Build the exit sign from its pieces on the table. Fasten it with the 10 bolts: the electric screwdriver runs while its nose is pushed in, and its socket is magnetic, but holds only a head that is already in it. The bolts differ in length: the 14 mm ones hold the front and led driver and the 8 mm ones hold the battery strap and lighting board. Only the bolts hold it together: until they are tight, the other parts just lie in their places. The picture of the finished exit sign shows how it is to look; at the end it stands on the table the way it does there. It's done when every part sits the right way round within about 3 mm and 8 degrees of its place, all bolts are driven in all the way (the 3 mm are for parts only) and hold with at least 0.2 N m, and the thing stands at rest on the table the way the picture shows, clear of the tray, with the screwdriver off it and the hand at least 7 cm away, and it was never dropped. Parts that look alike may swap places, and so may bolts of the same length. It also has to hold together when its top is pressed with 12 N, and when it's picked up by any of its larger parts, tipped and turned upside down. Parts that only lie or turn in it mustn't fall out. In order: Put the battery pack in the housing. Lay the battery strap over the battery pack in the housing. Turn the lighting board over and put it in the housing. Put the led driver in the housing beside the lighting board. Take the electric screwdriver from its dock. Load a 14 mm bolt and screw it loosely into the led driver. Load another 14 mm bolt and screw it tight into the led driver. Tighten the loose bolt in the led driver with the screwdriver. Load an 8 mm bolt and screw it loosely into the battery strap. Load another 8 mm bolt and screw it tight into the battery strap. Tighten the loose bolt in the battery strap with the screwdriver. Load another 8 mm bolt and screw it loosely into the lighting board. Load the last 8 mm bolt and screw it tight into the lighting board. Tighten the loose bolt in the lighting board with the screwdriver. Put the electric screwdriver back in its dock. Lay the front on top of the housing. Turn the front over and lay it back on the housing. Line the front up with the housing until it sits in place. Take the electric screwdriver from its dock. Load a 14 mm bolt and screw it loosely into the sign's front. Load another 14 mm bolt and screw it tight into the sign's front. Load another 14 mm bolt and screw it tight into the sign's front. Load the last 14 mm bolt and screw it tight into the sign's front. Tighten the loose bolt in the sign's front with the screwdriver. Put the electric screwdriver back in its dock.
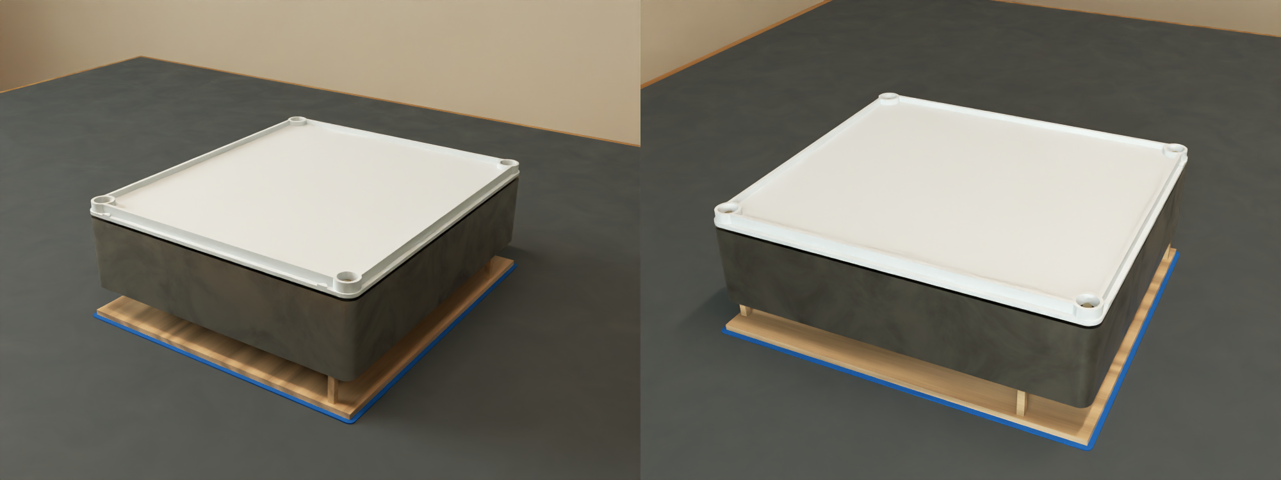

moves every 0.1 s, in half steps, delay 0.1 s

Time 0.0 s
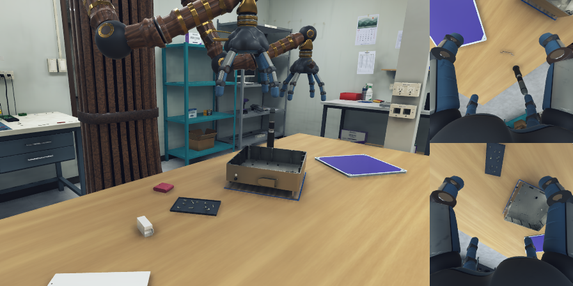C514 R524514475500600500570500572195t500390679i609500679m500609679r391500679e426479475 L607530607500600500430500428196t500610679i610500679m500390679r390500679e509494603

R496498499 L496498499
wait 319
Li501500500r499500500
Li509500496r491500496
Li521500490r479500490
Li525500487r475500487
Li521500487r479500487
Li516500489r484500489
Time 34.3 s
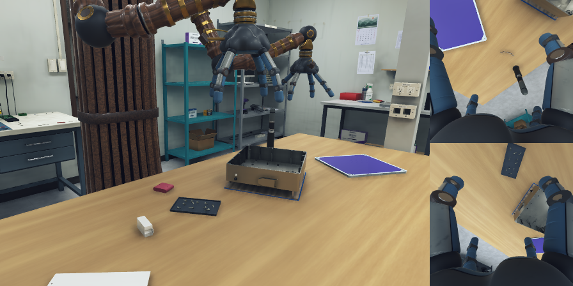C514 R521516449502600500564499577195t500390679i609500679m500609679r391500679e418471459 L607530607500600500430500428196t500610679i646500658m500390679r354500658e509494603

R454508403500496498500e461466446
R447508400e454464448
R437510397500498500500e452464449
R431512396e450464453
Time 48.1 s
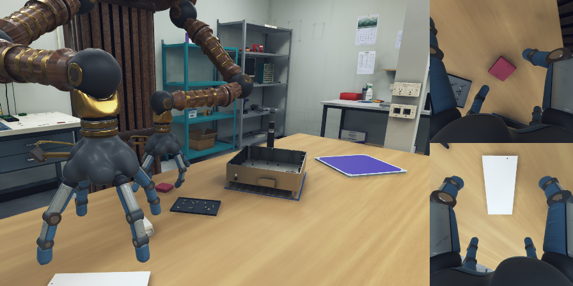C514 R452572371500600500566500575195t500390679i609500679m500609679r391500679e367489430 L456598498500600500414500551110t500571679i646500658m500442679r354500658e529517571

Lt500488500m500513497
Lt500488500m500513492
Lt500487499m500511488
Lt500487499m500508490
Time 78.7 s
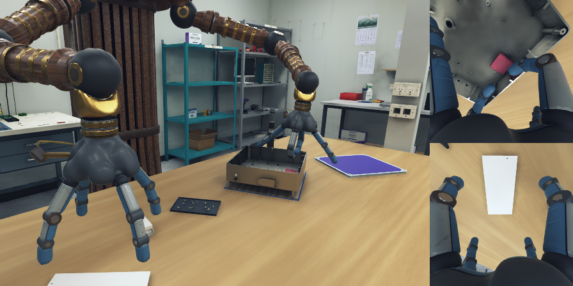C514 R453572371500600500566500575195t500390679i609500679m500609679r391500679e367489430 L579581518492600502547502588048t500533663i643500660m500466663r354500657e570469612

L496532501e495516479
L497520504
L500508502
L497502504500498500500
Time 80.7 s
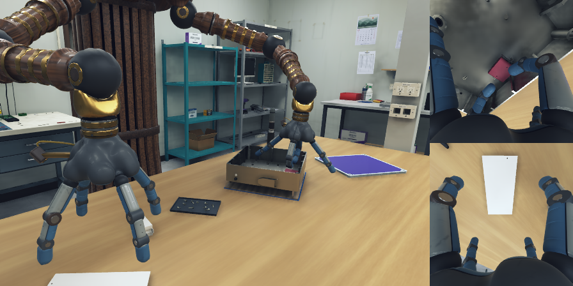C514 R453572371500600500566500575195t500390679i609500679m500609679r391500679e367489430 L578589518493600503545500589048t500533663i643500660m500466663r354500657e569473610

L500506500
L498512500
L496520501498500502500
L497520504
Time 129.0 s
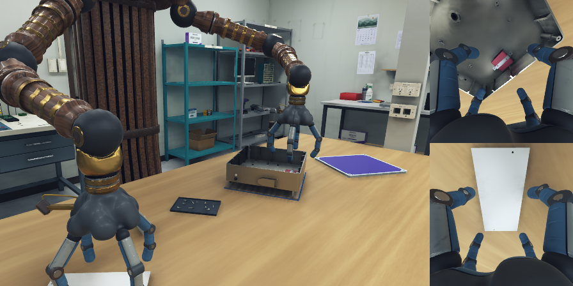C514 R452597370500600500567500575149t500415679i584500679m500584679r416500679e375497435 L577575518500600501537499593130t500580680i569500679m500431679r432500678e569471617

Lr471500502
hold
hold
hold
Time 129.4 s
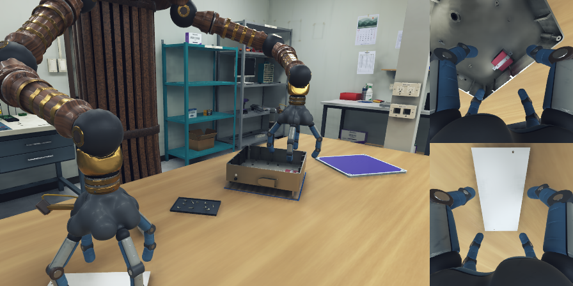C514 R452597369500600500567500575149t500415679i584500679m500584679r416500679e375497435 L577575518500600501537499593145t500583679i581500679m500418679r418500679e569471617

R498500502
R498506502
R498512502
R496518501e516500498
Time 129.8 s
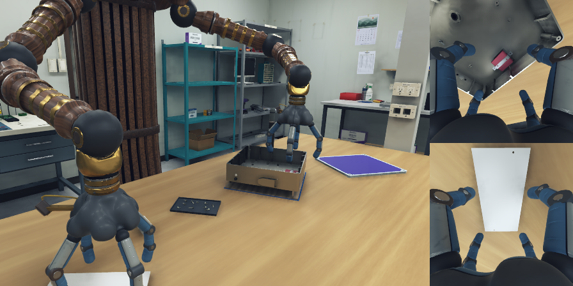C514 R452597369500600500567500575149t500415679i584500679m500584679r416500679e375498435 L577575518500600501537499593149t500584679i584500679m500416679r416500679e569471617

R497518504
R497514504
R497510504
R496504501
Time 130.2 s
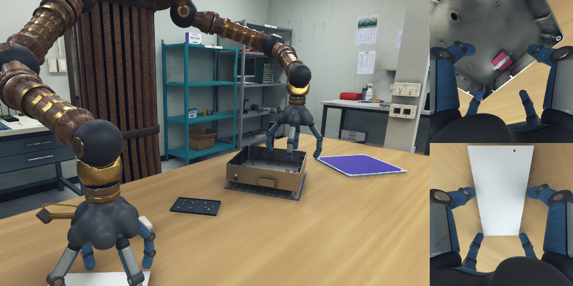C514 R452602369500600500567500575149t500415679i584500679m500584679r416500679e376498435 L577575518500600501537499593149t500584679i584500679m500416679r416500679e569472617

R498500502
hold
Rt500505500i498500500m500498500r502500500
Rt500507500i496500500m500496500r504500500
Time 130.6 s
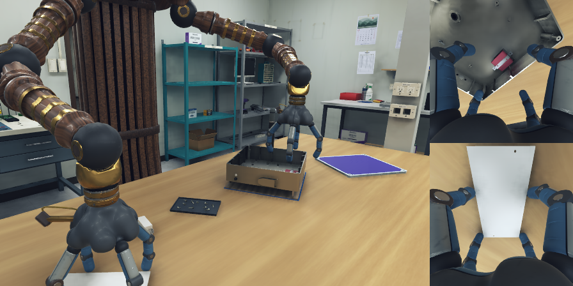C514 R451602369500600500567500575149t500416679i584500679m500584679r416500679e377499435 L577575518500600501537499593149t500584679i584500679m500416679r416500679e569472617

hold
Rt500503500i495500500m500495500r505500500
Rt500501500i495500500r505500500
Rt500501500m500495500
Rt500502500i495500500m500495500r505500500
Rt500503500i495500500m500495500r505500500
Ri495500500m500495500r505500500
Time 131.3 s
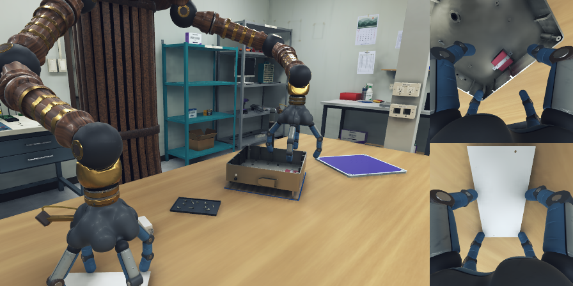C514 R451602369500600500567500575137t500421679i578500679m500578679r422500679e377499435 L577575518500600501537499593149t500584679i584500679m500416679r416500679e569472617

Rt500504500i495500500m500495500r505500500
Rt500504500i495500500m499500500r505500500
Rt500504500i499500500
Rt500505500r500501500
Rt500505500i500499500
Rt500505500
Rt500503500i495499500m500495500r505500500
Rt500507500i489499500m500489500r511500500
Rt500511499i483499499m500482499r517500499
Ri482499499r517501499
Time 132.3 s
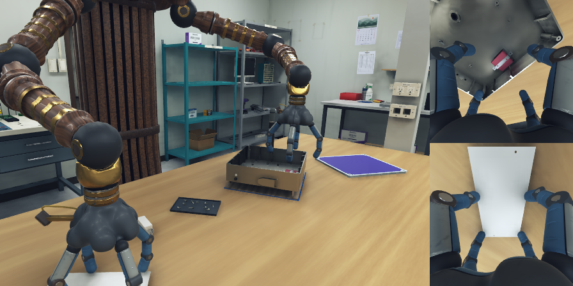C514 R451602369500600500567500575130t500426679i576501679m501576679r425499679e376499435 L577575518500600501537499593149t500584679i584500679m500416679r416500679e569472617

Rt500511499
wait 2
R500498502
hold
R497496504
R497494504
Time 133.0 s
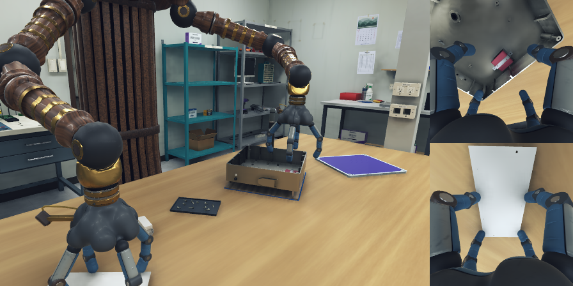C514 R451602369500600500567500575125t500428679i575503679m503573679r426498679e377499435 L577575518500600501537499593149t500584679i584500679m500416679r416500679e569472617

hold
R500494502
R499492504
R500490502
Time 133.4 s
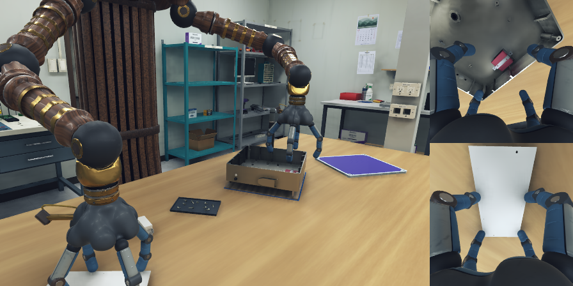C514 R451602370500600500567500575125t500428679i575503679m503573679r426498679e376499435 L577575518500600501537499593149t500584679i584500679m500416679r416500679e569472617

R500486502
R500480502
R500476500
R500478500
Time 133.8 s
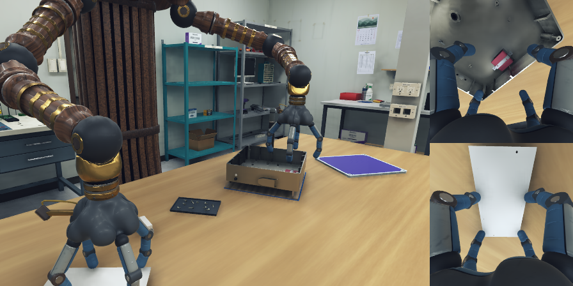C514 R451599370500600500567500575125t500428679i575503679m503573679r426497679e375498435 L577575518500600501537499593149t500584679i584500679m500416679r416500679e569472617

R500486502
hold
hold
hold
hold
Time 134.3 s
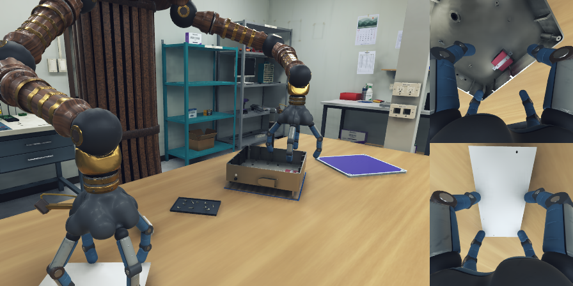C514 R452596369500600500567500575125t500428679i575503679m503573679r426497679e374497434 L577575518500600501537499593149t500584679i584500679m500416679r416500679e569472617

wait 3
R500490502
R499478504502500500500
R504464513506502499500 L496496499498500502500
R515452526512506500500 L492494499492500503500
R531450542520510503500e536478485 L482490498483502504500
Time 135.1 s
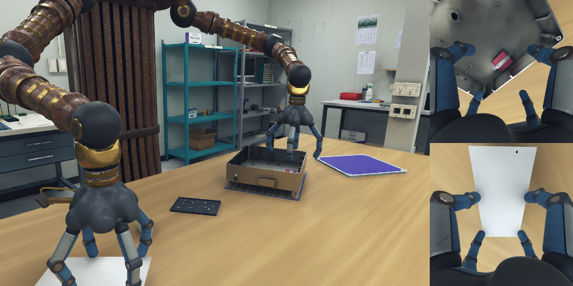C514 R452592370500600502567498574125t500428679i575503679m503573679r426497679e373496434 L577574517499600501537500593149t500584679i584500679m500416679r416500679e569472617

R545456556530512504500 L472484496475504507500
R552462563534516502500 L467480494471506508500e488520559
R552466567536516503500 L463480491466506510500
R551470569536516503500 L459480489466504510500
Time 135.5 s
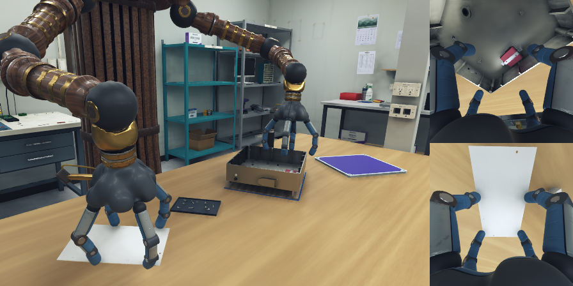C514 R461583382499598521574486566125t500428679i575503679m503573679r426497679e381493432 L571571515495599484539517591149t500584679i584500679m500416679r416500679e567475628

R553472574536516503500 L461480489466504510500
R551472575538516503500e570494505 L461478489464506509500
R549472575538518503500 L461478491464506511500
R549472575536518503500 L461478491464506511500e461544551
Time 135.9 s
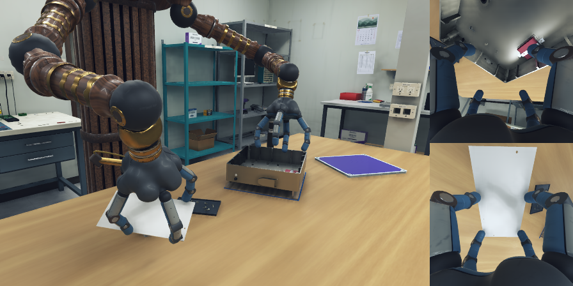C514 R472576399501588547582472550125t500428679i575503679m503573679r426497679e393493433 L563567511487591460540542581149t500584679i584500679m500415679r416500679e561484642

R551476575536516503500 L463480491464504509500
R549478571536516503500 L463482491464504509500
R547480571536516503500 L459482491466506512500
R547478571536516501500 L459480489466506512500
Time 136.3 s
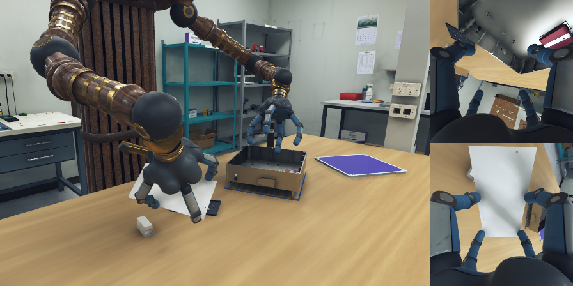C514 R484570415507573568588464530125t500428679i575503679m503573679r426497679e403495436 L554562508479576438540564566149t500584679i584500679m500415679r416500679e551494654

R549476569536518501500 L463480487464506509500
R549476569536518503500e544508522 L464480485464506509500
R547474571536516503500 L461482487466504510500
R547474571536516501500 L459482487466504510500
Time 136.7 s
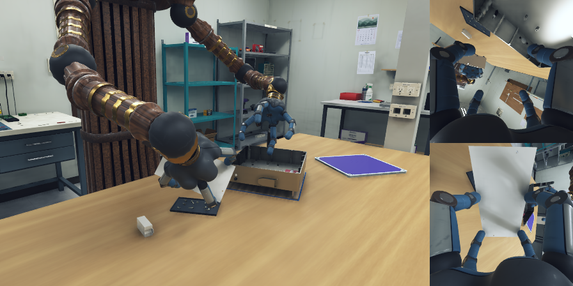C514 R496565431516552584592461507125t500428679i575503679m503573679r426497679e411498441 L546557504471556422537582545149t500584679i584500679m500415679r416500679e539506660

R549474573536518501500 L460482485464506509500
R547472573536518501500 L462482485464506509500
R543472570536518501500 L461482487466506510500e425566474
R541474570536518503500e498540534 L460482485466506510500
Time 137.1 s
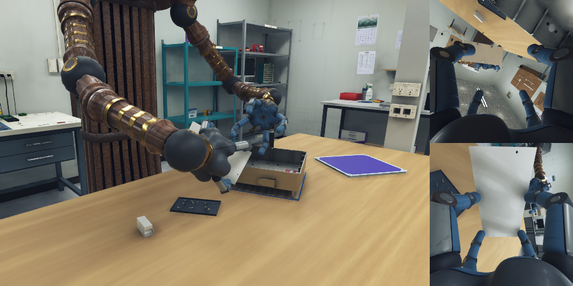C514 R507558447526529592592464485124t500428679i574503679m503572679r426497679e413506448 L537552501465531412532593520149t500584679i584500679m500415679r416500679e521522659

R541474572534516502500 L456484480466504510500
R539478572530514500500 L457484472473504509500
R537484569522512499500 L462486465479504507500
R529490552514508500500 L467490459485504504500e482524451
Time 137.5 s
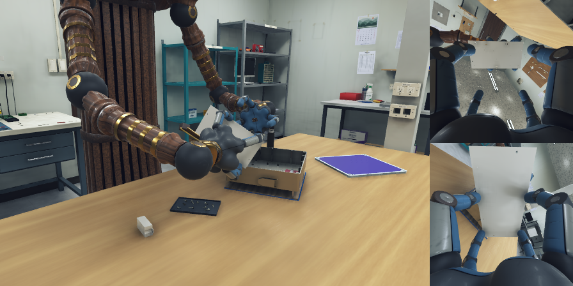C514 R517552463537507593590472466124t500429679i574503679m503572679r426497679e411517457 L529548496461507408526597496149t500584679i584500679m500415679r416500679e505534652

R518496533508504499500 L473498456
R508498517 L482500465498500500500
L487498478
L489496489
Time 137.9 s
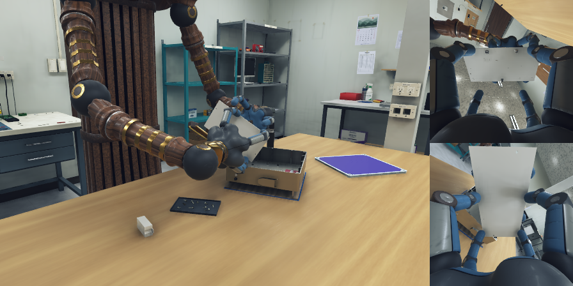C514 R523551471540500592589475461124t500429679i574503679m503572679r426497679e410521462 L523546487459500409524597489149t500584679i584500679m500415679r416500679e502538643

hold
hold
hold
hold
hold
